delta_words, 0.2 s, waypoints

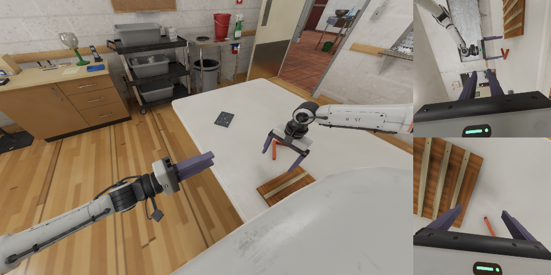R 323 525 366, 0 100 -1, -63 0 78, 120. L 9 376 263, 88 1 47, 0 100 -1, 30. Base. Head -28 46. Camera 592, 0 72 69, 100 0 0

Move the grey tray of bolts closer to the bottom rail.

R left 24 up 7 away 42 ccw 7 L right 0
